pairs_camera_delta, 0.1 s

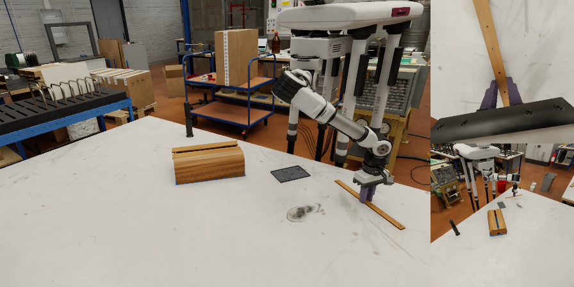R 562 206 1010, 5 90 42, -95 17 -26, 21. Base. Camera 661, -5 -90 -42

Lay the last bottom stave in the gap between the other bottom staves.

position x=-1 y=-8 z=-3 grip=-4
